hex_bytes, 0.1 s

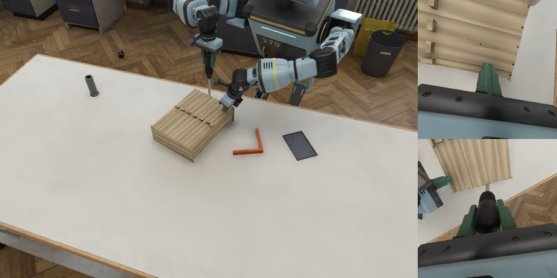R -16 830 1163, -1 100 -1, -79 0 61, 36. L 53 996 1047, -27 94 21, 61 0 79, 0. Base. Camera 1107, -1 75 66, 100 2 0

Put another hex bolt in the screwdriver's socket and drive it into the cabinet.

7F97F8802800800800FFF800800800800800800FFF800800800
